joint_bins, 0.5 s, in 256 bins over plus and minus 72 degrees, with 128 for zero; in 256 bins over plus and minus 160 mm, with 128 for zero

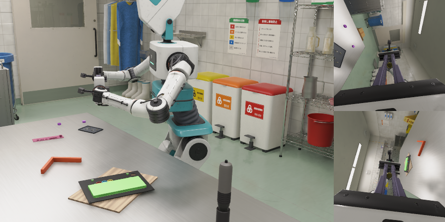R joints 39 49 -47 108 142 -46 12, 421 -13 1035, 0 100 0, 0 0 -100, 19. L joints 44 51 -54 107 148 -44 8, 423 11 1035, 0 -100 0, 0 0 100, 20. Torso joints 331. Base. Camera 458 1838 1400, -20 -94 -27, -98 20 1

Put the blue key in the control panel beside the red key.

128 128 128 128 128 128 128 61 128 128 128 128 128 128 128 27 128 128 128 128
